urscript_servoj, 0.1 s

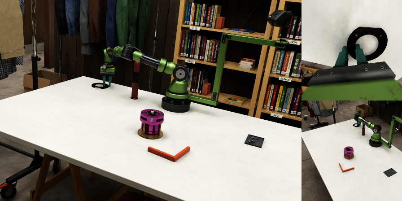R joints 64 74 -70 72 41 92 -8, -64 -531 15, 1 0 -100, 50 -86 0, 26. Camera 1676 620 633, -86 -40 -32, -45 89 9
servoj([1.1102, 1.2902, -1.2214, 1.2519, 0.7104, 1.6095, -0.1329])
rq_move(183)

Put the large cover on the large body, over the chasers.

servoj([1.1094, 1.2859, -1.2222, 1.2527, 0.7060, 1.6124, -0.1349])
rq_move(254)
